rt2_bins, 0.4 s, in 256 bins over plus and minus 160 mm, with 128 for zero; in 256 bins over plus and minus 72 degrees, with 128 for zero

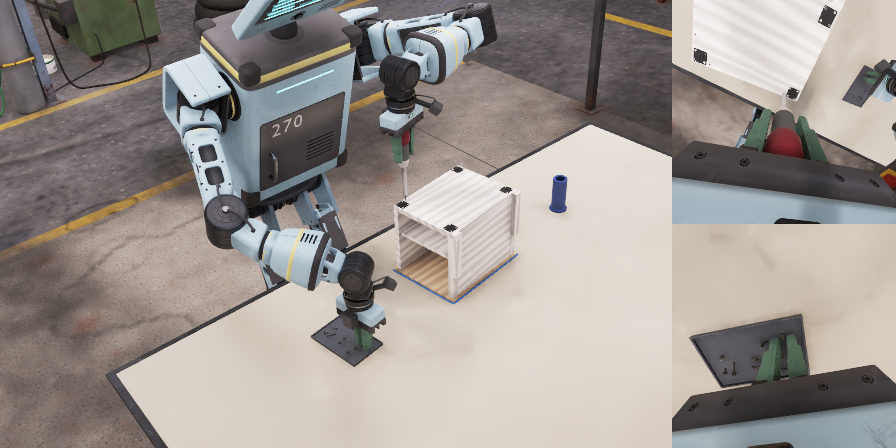R 560 -191 15, 0 0 -100, 99 16 0, 11. L 400 85 339, -1 1 -100, 27 -96 -1, 36. Base. Camera 1652 -916 1272, -69 44 -57, 59 80 -10

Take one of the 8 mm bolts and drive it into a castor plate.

0 128 127 128 128 128 128 231 127 128 123 128 128 128 195 128 128 128
